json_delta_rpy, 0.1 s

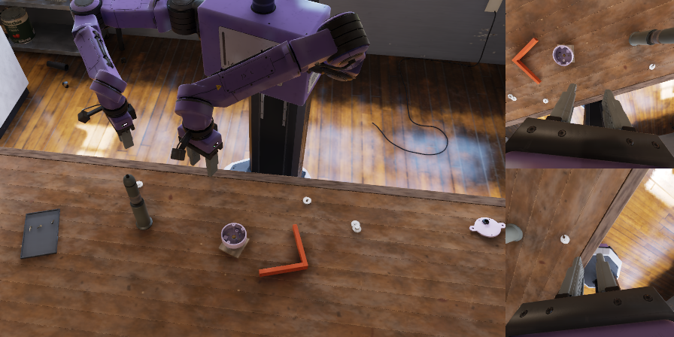R 420 -271 892, 0 0 -100, -52 -85 0, 24. L 492 43 1026, 0 0 -100, -20 -98 0, 46. Base. Camera 1091 462 1923, -56 -27 -79, -43 90 0

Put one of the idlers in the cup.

{"right": {"position": {"x": -2.6, "y": -2.7, "z": -0.2}, "rotation": {"roll": -0.1, "pitch": -0.1, "yaw": -0.6}}, "left": {"position": {"x": 0.5, "y": -3.5, "z": -0.4}, "rotation": {"roll": 0.0, "pitch": 0.0, "yaw": -0.6}}, "base": {"forward": 0.0, "left": 0.0, "turn_left": 2.8}}
